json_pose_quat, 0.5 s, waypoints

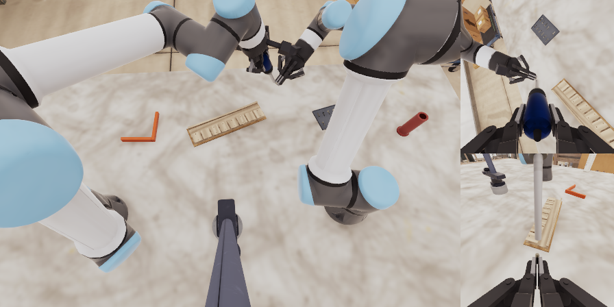R 534 -239 115, -51 60 -61, 76 65 0, 2. L 448 -134 301, 31 -36 -88, -84 34 -43, 36. Camera -100 -3 841, 41 -2 -91, -6 -100 0
{"right": {"position": [0.534, -0.239, 0.115], "rotation": [0.401, -0.377, -0.814, -0.185], "gripper": 0.002}, "left": {"position": [0.448, -0.134, 0.301], "rotation": [0.035, -0.523, 0.817, -0.242], "gripper": 0.036}}

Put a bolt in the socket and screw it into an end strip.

{"right": {"position": [0.533, -0.239, 0.115], "rotation": [0.402, -0.380, -0.812, -0.187], "gripper": 0.000}, "left": {"position": [0.451, -0.138, 0.293], "rotation": [0.035, -0.522, 0.814, -0.251], "gripper": 0.026}}
